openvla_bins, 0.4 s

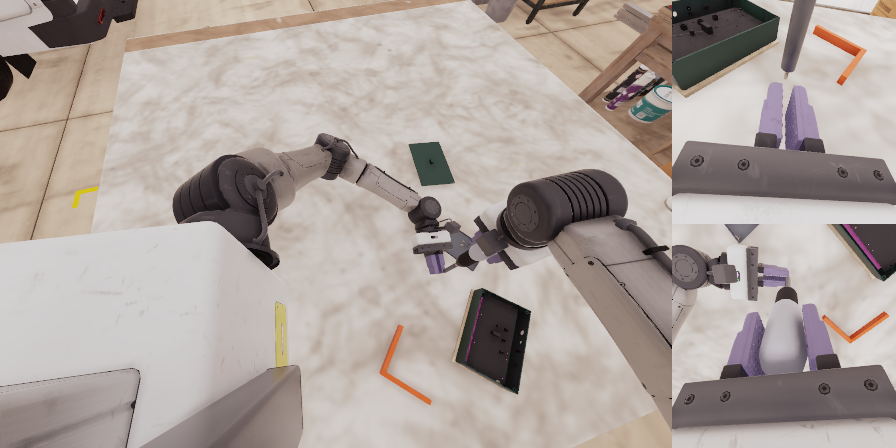R 289 40 415, 19 35 92, 37 84 -40, 34. L 282 127 625, 10 95 -28, -100 9 -4, 8. Base. Camera 1455, 0 -42 -91

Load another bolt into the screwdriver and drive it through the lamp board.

160 143 124 128 160 196 37 132 132 125 128 126 125 24 128 128 128
